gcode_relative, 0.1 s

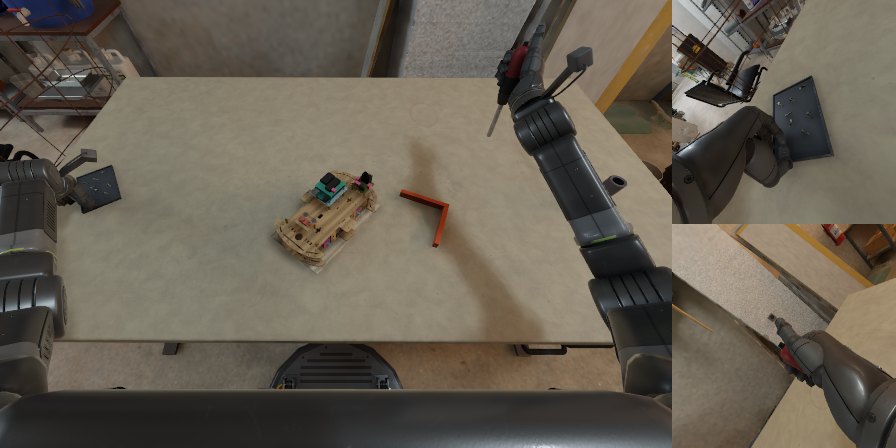R 693 -336 302, 82 57 0, 57 -82 0, 0, tips 66 96 79, 21 43 85, 5 39 80, -11 39 78, -30 56 81. L 519 673 2, 0 0 -100, -63 -77 0, 0, tips 18 -40 106, 19 -54 107, 7 -44 67, -10 -42 60, -22 -40 54. Base. Head 0 55. Camera 91 1 589, 53 0 -85, 0 -100 0

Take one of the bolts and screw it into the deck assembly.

T2 G91 G1 X-0.1 Y0.3 Z2.4
T2 M100 (ring) 0.0 1.1 0.8
